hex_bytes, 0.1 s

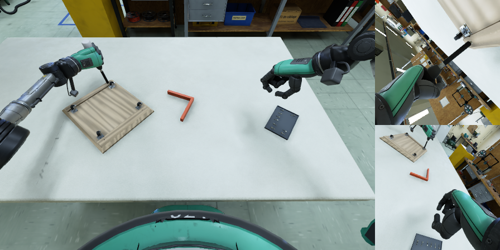R 270 370 357, 0 100 -1, -71 0 71, 2, tips 17 35 106, 18 59 108, 6 43 74, -10 40 66, -22 39 60. L -405 409 648, -26 9 96, -96 -15 -25, 0, tips 35 -64 102, 20 -38 68, 6 -36 68, -9 -32 64, -22 -31 61. Base. Head 0 52. Camera 562, 0 84 54, 100 0 0

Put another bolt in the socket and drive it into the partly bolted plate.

800800800800800800FC28008008008008008008008008008008008008008008008137FE803800800800FFF800800800800800800800800800800800800800800800800800800800800
